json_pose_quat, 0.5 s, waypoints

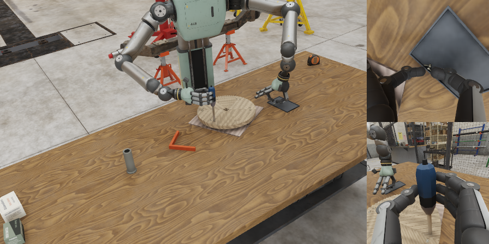R 625 -136 955, 50 87 -1, 87 -50 1, 25, tips 0 -23 145, 23 20 147, 0 19 146, -23 19 146. L 549 248 778, -15 -21 -97, 55 79 -26, 8, tips 0 14 129, 23 -103 129, 0 -12 130, -23 -102 129. Base. Camera 2112 -591 1801, -83 17 -53, 27 96 -11
{"right": {"position": [0.625, -0.136, 0.955], "rotation": [0.349, -0.612, -0.360, -0.612], "gripper": 0.025, "thumb": [0.000, -0.023, 0.145], "index": [0.023, 0.020, 0.147], "middle": [0.000, 0.019, 0.146], "ring": [-0.023, 0.019, 0.146]}, "left": {"position": [0.549, 0.248, 0.778], "rotation": [0.041, -0.296, -0.946, 0.125], "gripper": 0.008, "thumb": [0.000, 0.014, 0.129], "index": [0.023, -0.103, 0.129], "middle": [0.000, -0.012, 0.130], "ring": [-0.023, -0.102, 0.129]}, "base": [0.000, 0.000, 0.000]}

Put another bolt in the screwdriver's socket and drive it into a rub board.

{"right": {"position": [0.624, -0.136, 0.946], "rotation": [0.348, -0.617, -0.360, -0.607], "gripper": 0.010, "thumb": [0.000, 0.008, 0.130], "index": [0.023, 0.002, 0.140], "middle": [0.000, 0.000, 0.139], "ring": [-0.023, 0.000, 0.139]}, "left": {"position": [0.548, 0.248, 0.769], "rotation": [0.039, -0.279, -0.951, 0.126], "ring": [-0.023, -0.103, 0.129]}}
